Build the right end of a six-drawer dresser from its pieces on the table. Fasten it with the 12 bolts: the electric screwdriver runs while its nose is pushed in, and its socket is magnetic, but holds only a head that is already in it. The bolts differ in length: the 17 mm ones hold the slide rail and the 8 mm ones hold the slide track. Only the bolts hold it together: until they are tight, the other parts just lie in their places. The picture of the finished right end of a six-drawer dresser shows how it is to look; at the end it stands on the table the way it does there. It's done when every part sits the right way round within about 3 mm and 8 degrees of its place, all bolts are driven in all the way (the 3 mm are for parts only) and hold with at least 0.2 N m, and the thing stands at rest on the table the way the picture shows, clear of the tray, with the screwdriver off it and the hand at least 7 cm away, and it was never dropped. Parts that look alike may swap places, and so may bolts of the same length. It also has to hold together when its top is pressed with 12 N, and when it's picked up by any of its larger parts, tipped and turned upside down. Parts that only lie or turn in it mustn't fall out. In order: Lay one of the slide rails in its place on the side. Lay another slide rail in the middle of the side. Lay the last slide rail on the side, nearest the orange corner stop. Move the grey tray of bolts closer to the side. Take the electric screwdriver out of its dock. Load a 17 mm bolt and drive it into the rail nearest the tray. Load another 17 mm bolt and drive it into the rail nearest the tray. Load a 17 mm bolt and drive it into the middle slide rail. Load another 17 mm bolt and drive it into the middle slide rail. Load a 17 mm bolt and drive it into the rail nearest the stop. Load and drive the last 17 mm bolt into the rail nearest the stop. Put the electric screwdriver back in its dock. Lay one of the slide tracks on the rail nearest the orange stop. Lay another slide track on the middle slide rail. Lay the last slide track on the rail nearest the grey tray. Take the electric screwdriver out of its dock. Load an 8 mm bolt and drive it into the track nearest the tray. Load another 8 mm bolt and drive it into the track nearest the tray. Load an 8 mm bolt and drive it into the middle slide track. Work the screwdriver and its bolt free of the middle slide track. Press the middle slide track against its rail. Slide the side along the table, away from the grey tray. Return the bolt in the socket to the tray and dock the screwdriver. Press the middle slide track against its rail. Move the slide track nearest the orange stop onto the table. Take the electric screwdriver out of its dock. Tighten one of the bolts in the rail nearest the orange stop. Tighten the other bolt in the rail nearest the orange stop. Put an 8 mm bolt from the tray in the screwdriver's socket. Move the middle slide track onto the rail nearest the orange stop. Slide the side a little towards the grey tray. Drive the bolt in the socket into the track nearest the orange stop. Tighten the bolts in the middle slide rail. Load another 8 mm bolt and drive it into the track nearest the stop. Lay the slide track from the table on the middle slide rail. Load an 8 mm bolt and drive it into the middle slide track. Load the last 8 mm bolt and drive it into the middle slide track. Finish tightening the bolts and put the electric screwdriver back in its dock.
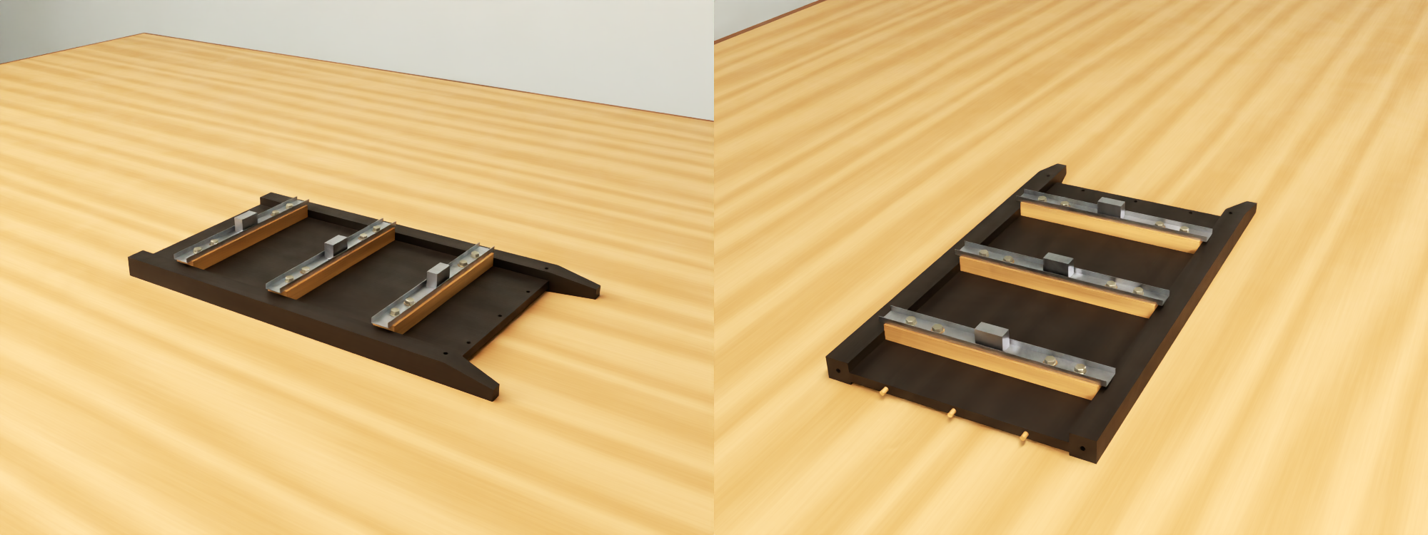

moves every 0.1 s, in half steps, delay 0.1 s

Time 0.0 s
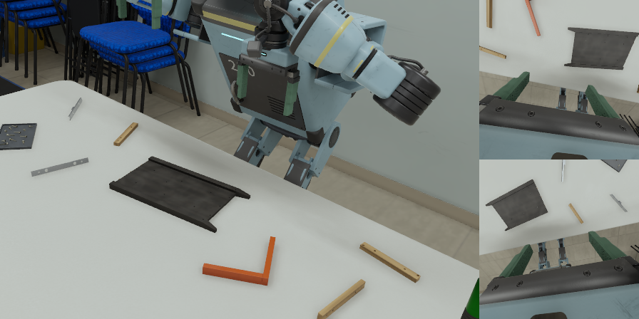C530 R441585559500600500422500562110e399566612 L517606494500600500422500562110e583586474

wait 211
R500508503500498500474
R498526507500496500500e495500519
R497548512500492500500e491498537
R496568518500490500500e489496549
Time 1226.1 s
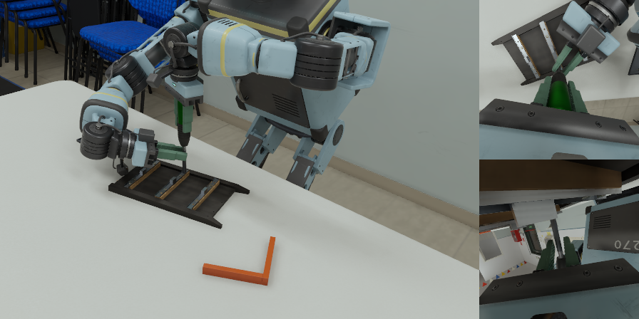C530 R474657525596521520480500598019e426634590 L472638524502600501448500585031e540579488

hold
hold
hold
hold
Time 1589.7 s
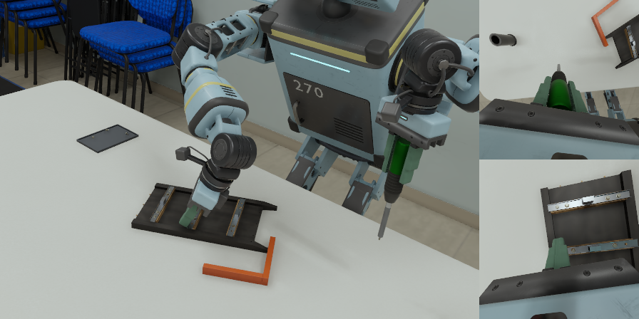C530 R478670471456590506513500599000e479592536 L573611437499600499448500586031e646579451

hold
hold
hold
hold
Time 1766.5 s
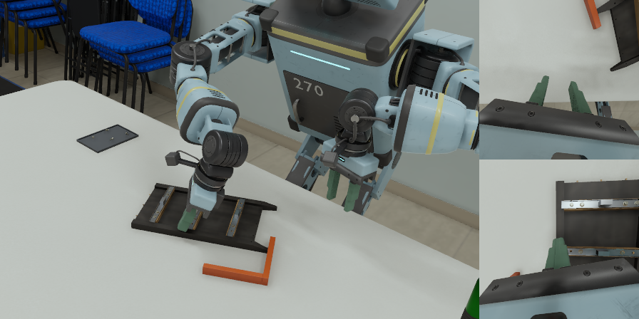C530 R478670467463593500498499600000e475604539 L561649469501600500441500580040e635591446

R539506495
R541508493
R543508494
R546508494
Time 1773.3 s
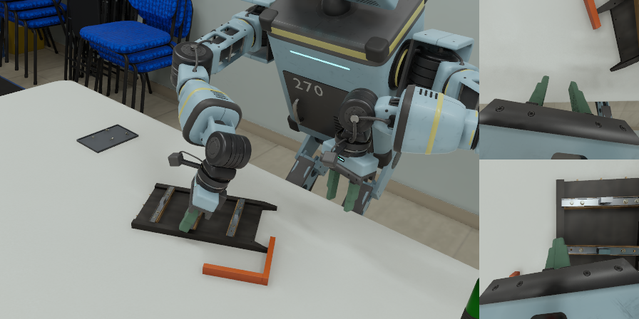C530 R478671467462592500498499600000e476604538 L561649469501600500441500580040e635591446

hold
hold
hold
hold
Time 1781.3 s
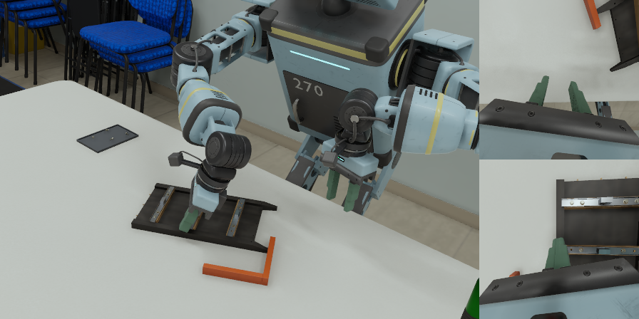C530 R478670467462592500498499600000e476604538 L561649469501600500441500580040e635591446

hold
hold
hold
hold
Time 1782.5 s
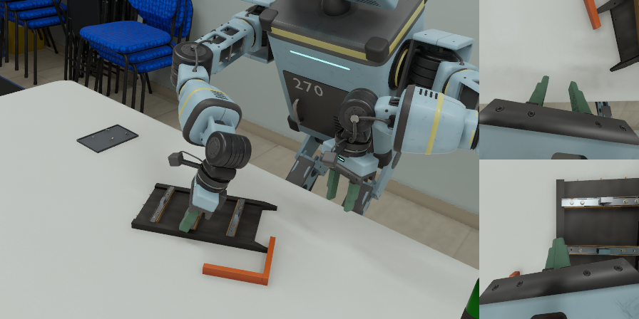C530 R478670467462592500498499600000e476604538 L561649469501600500441500580040e635591446

hold
hold
hold
hold
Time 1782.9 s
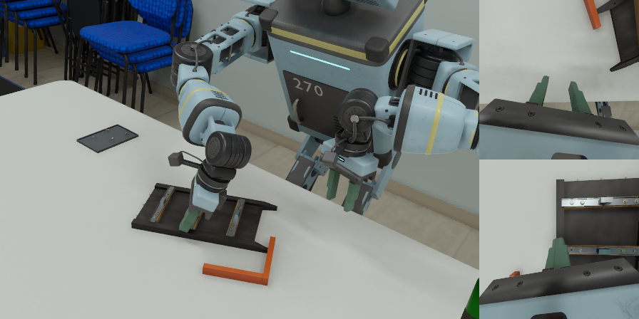C530 R478670467462592500498499600000e476604538 L561649469501600500441500580040e635591446

hold
hold
hold
hold
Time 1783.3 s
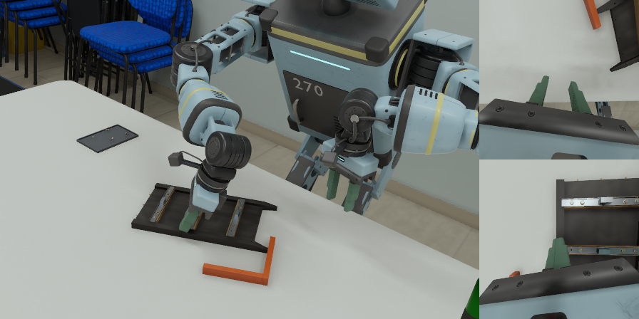C530 R478670467462592500498499600000e476604538 L561649469501600500441500580040e635591446

hold
hold
hold
hold
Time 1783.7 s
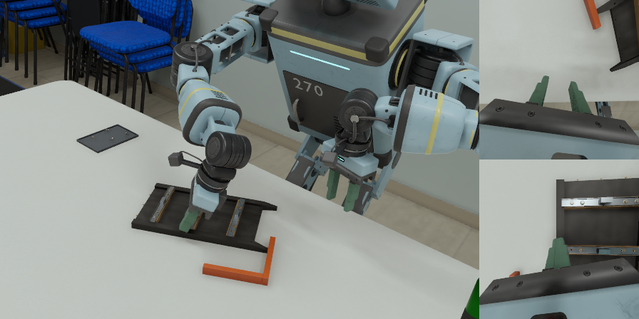C530 R478670467462592500498499600000e476604538 L561649469501600500441500580040e635591446

hold
hold
hold
hold
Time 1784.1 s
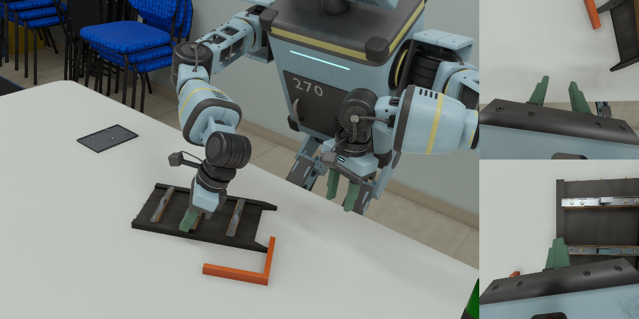C530 R478670467462592500498499600000e476604538 L561649469501600500441500580040e635591446

hold
hold
hold
hold
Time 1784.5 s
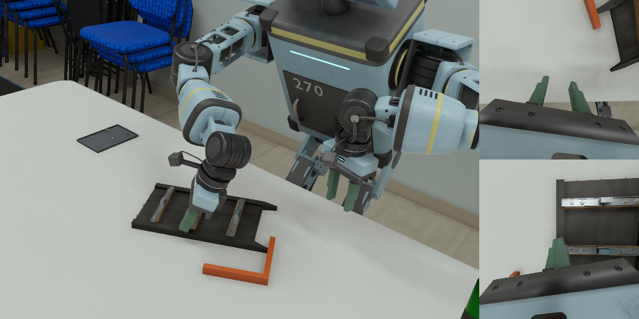C530 R478670467462592500498499600000e476604538 L561649469501600500441500580040e635591446

hold
hold
hold
hold
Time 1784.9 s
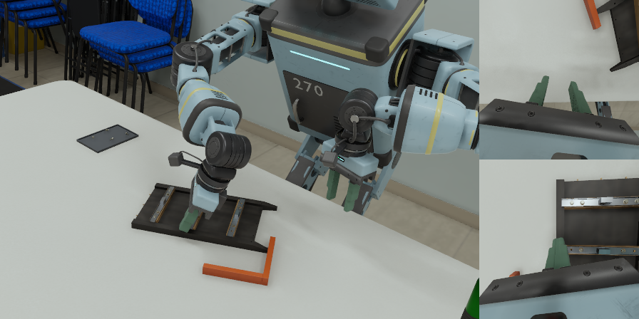C530 R478670467462592500498499600000e476604538 L561649469501600500441500580040e635591446

hold
hold
hold
hold
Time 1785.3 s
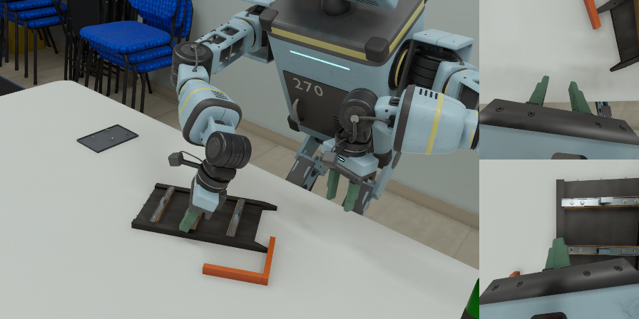C530 R478670467462592500498499600000e476604538 L561649469501600500441500580040e635591446

hold
hold
hold
hold
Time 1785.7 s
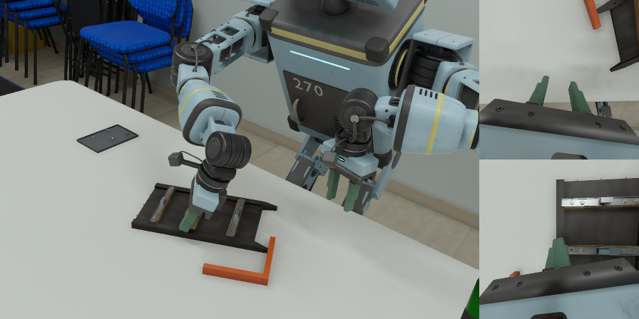C530 R478670467462592500498499600000e476604538 L561649469501600500441500580040e635591446

hold
hold
hold
hold
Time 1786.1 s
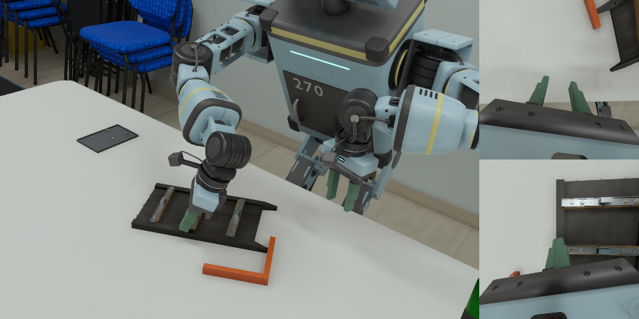C530 R478670467462592500498499600000e476604538 L561649469501600500441500580040e635591446

hold
hold
hold
hold
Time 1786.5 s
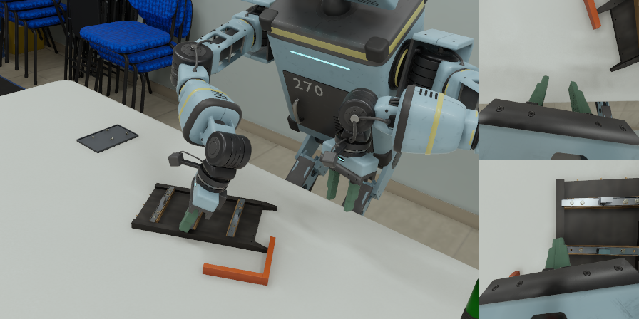C530 R478670467462592500498499600000e476604538 L561649469501600500441500580040e635591446

hold
hold
hold
hold
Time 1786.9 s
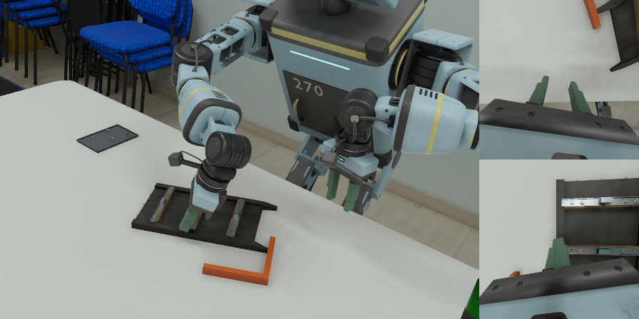C530 R478670467462592500498499600000e476604538 L561649469501600500441500580040e635591446

hold
hold
hold
hold
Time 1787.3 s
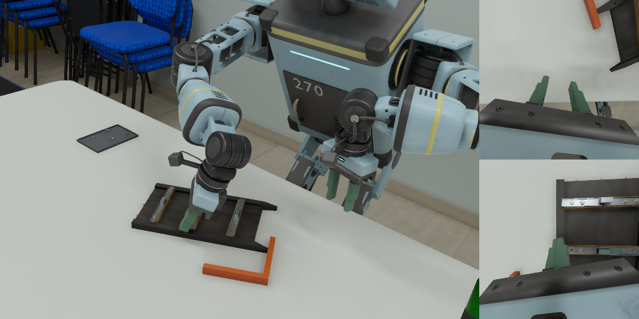C530 R478670467462592500498499600000e476604538 L561649469501600500441500580040e635591446

hold
hold
hold
hold
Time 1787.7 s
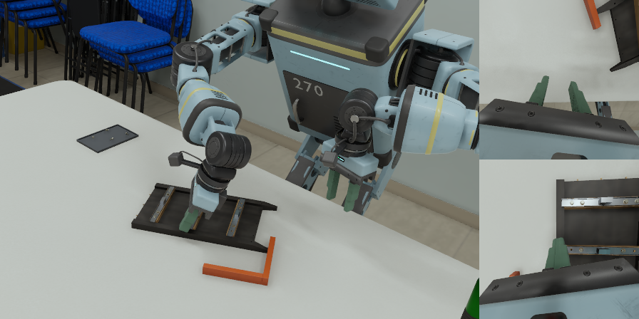C530 R478670467462592500498499600000e476604538 L561649469501600500441500580040e635591446

hold
hold
hold
hold
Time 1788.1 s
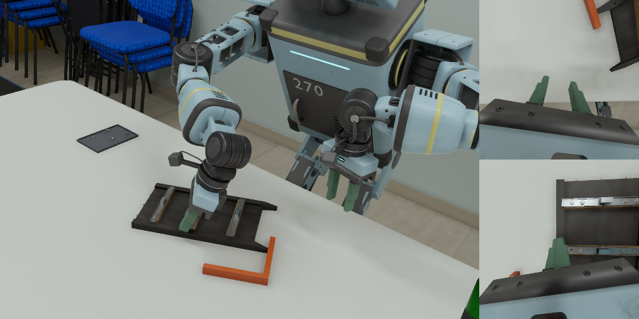C530 R478670467462592500498499600000e476604538 L561649469501600500441500580040e635591446

hold
hold
hold
hold
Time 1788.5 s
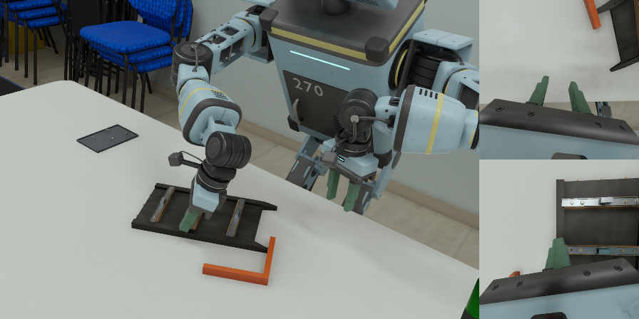C530 R478670467462592500498499600000e476604538 L561649469501600500441500580040e635591446

hold
hold
hold
hold
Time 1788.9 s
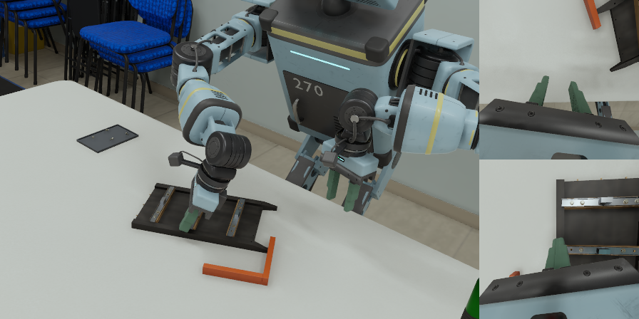C530 R478670467462592500498499600000e476604538 L561649469501600500441500580040e635591446

hold
hold
hold
hold
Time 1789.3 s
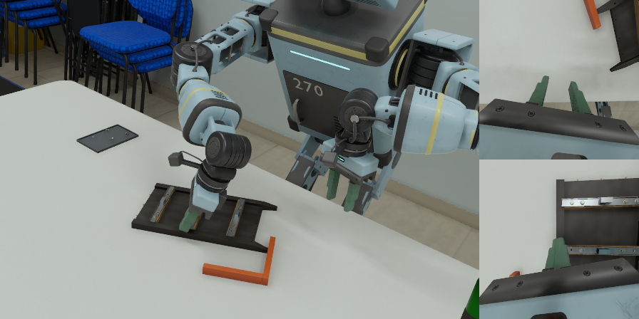C530 R478670467462592500498499600000e476604538 L561649469501600500441500580040e635591446

hold
hold
hold
hold
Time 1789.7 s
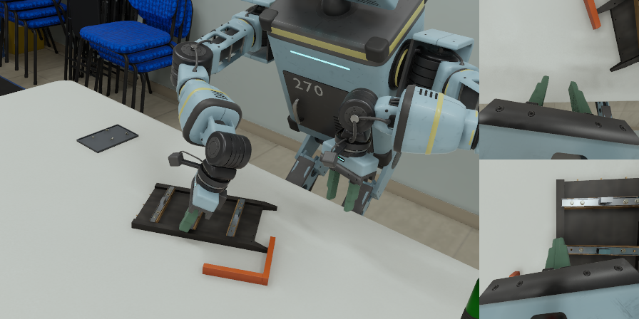C530 R478670467462592500498499600000e476604538 L561649469501600500441500580040e635591446

hold
hold
hold
hold
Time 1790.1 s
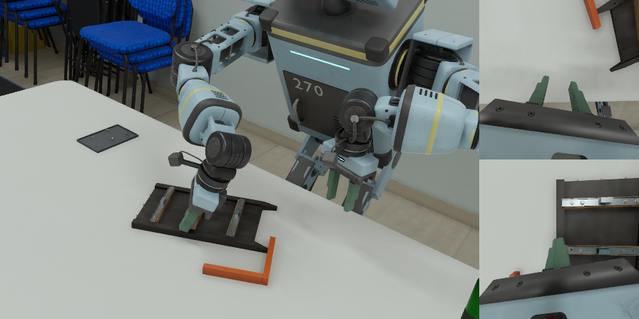C530 R478670467462592500498499600000e476604538 L561649469501600500441500580040e635591446

hold
hold
hold
hold
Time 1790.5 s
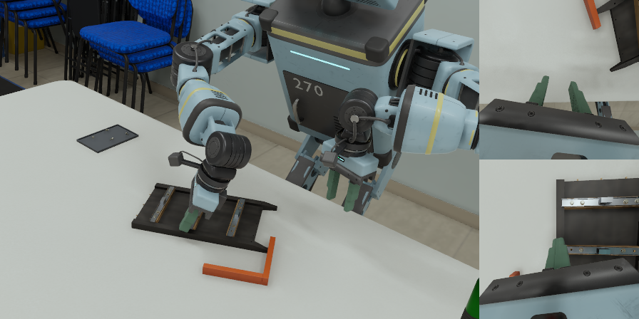C530 R478670467462592500498499600000e476604538 L561649469501600500441500580040e635591446

hold
hold
hold
hold
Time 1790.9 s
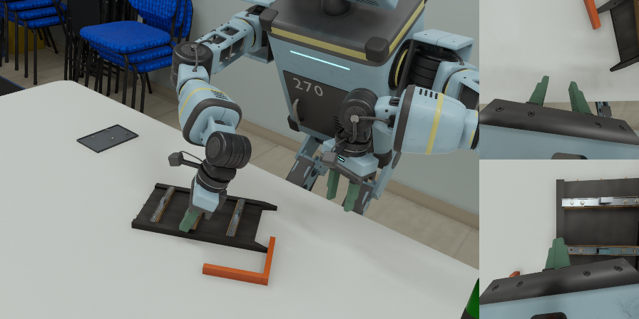C530 R478670467462592500498499600000e476604538 L561649469501600500441500580040e635591446

hold
hold
hold
hold
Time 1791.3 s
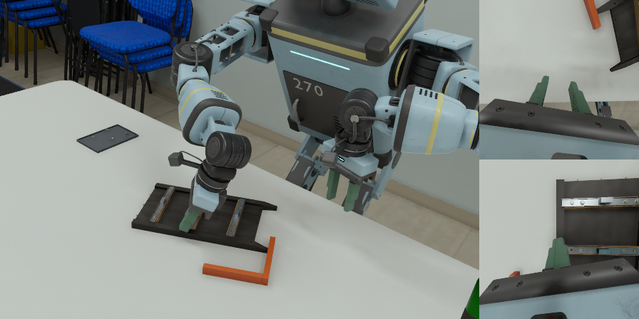C530 R478670467462592500498499600000e476604538 L561649469501600500441500580040e635591446

hold
hold
hold
hold
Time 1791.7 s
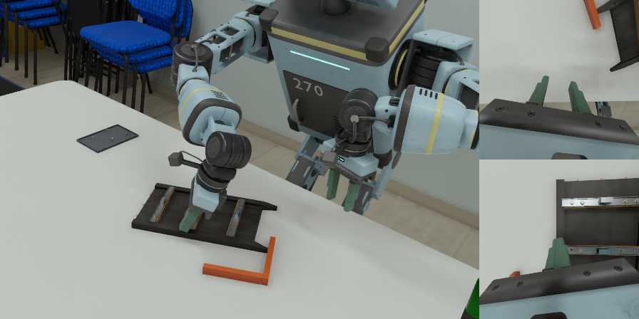C530 R478670467462592500498499600000e476604538 L561649469501600500441500580040e635591446

hold
hold
hold
hold
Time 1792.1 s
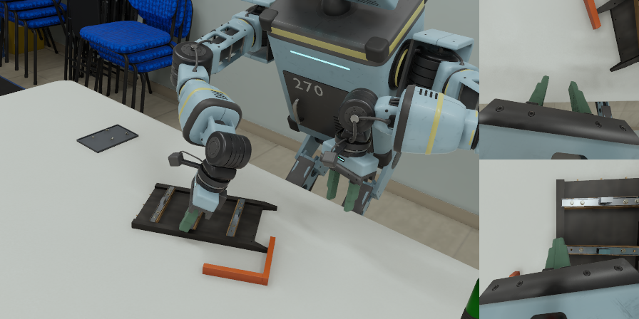C530 R478670467462592500498499600000e476604538 L561649469501600500441500580040e635591446

hold
hold
hold
hold
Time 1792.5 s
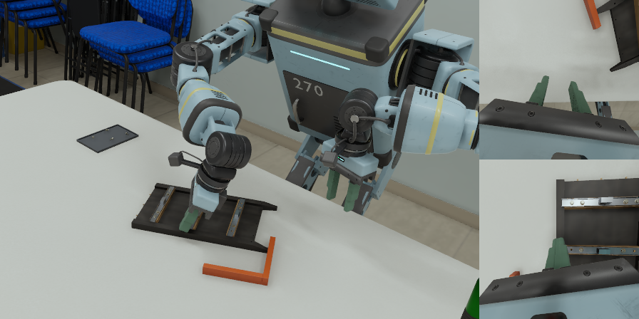C530 R478670467462592500498499600000e476604538 L561649469501600500441500580040e635591446

hold
hold
hold
hold
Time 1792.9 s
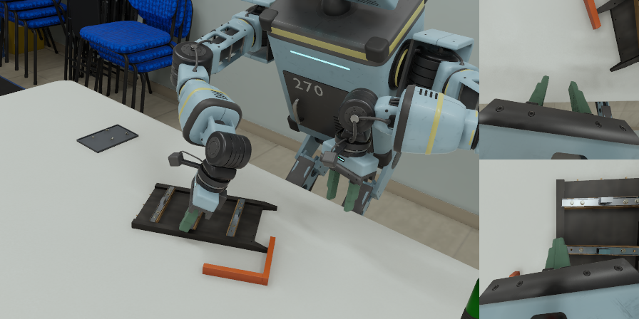C530 R478670467462592500498499600000e476604538 L561649469501600500441500580040e635591446

hold
hold
hold
hold
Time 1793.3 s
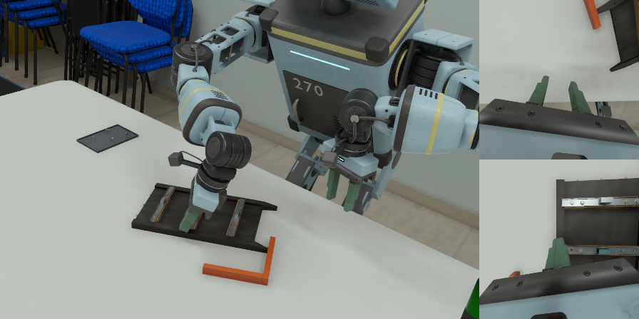C530 R478670467462592500498499600000e476604538 L561649469501600500441500580040e635591446

hold
hold
hold
hold
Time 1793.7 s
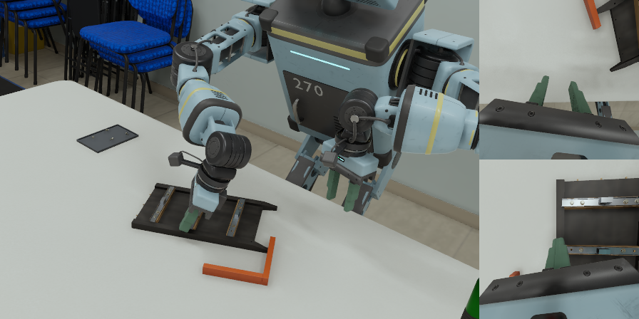C530 R479670467462592500498499600000e476604538 L561649469501600500441500580040e635591446

hold
hold
hold
hold
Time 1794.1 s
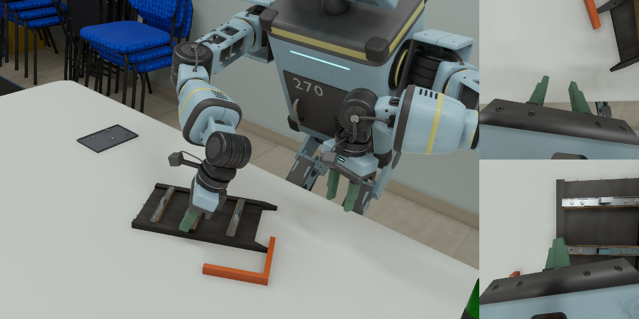C530 R479670467462592500498499600000e476604538 L561649469501600500441500580040e635591446

hold
hold
hold
hold
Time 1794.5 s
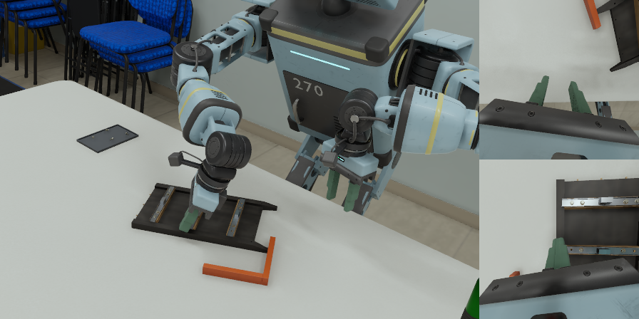C530 R479670467462592500498499600000e476604538 L561649469501600500441500580040e635591446

hold
hold
hold
hold
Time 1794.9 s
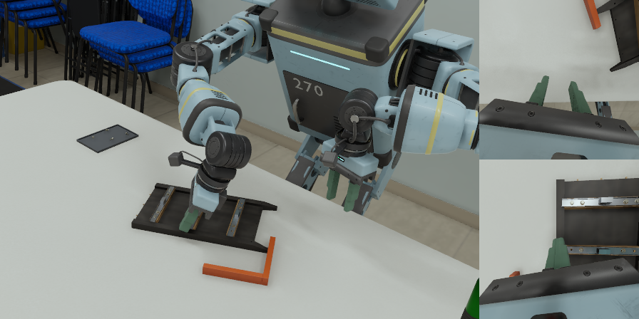C530 R479670467462592500498499600000e476604538 L561649469501600500441500580040e635591446

hold
hold
hold
hold
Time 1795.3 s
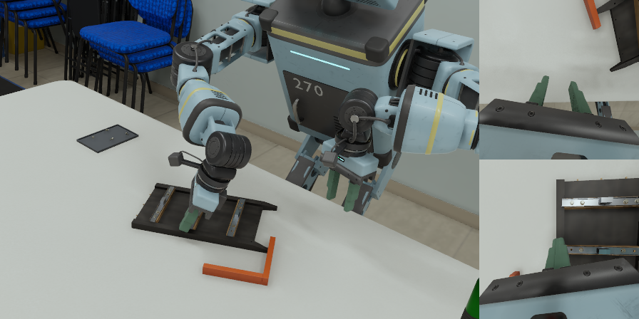C530 R479670467462592500498499600000e476604538 L561649469501600500441500580040e635591446

hold
hold
hold
hold
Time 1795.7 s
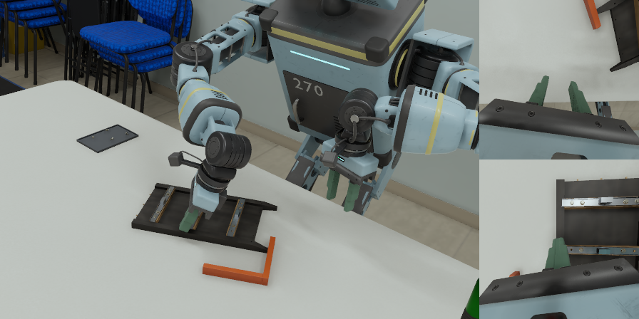C530 R479670467462592500498499600000e476604538 L561649469501600500441500580040e635591446

hold
hold
hold
hold
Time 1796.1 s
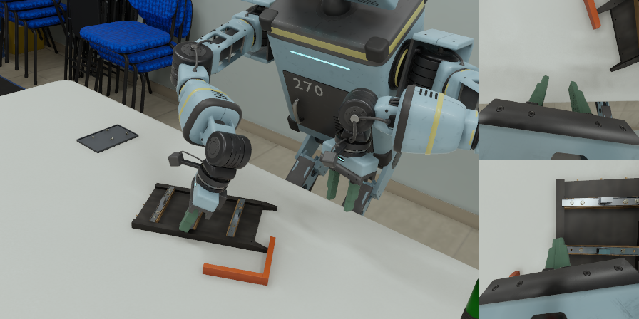C530 R479670467462592500498499600000e476604538 L561649469501600500441500580040e635591446

hold
hold
hold
hold
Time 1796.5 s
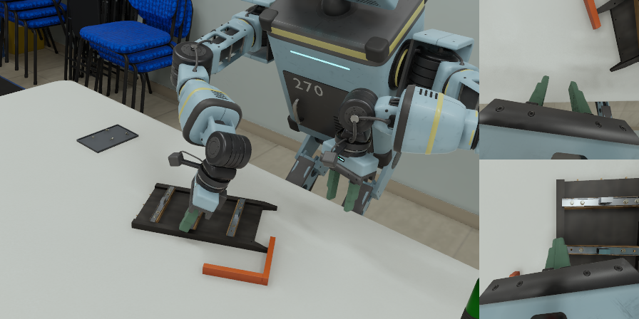C530 R479670467462592500498499600000e476604538 L561649469501600500441500580040e635591446

hold
hold
hold
hold
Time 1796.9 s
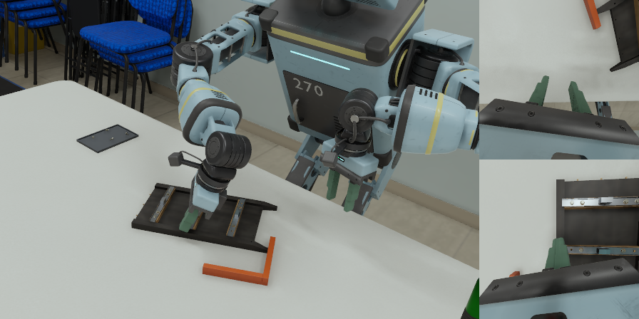C530 R479670467462592500498499600000e476604538 L561649469501600500441500580040e635591446

hold
hold
hold
hold
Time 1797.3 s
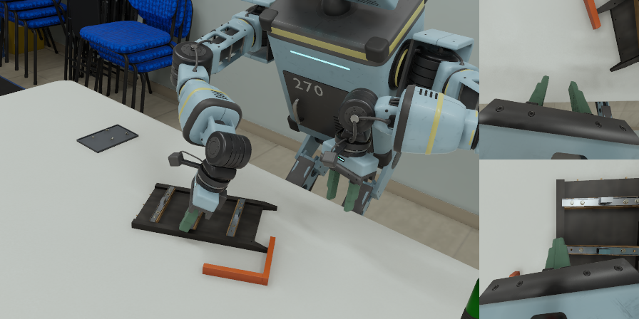C530 R479670467462592500498499600000e476604538 L561649469501600500441500580040e635591446

hold
hold
hold
hold
